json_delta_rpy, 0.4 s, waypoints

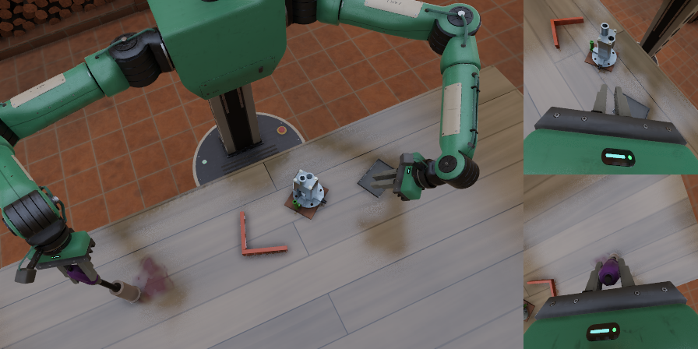R 551 -527 267, 34 -8 -93, -25 -97 -1, 28. L 584 216 159, -49 -52 -70, -73 69 0, 15. Camera 897 -158 1062, -45 10 -88, 39 92 -9

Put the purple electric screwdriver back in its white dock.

{"right": {"position": {"x": -1.4, "y": 1.4, "z": -21.4}, "grip": 0.00}, "left": {"position": {"x": -0.1, "y": 0.1, "z": 0.0}}}
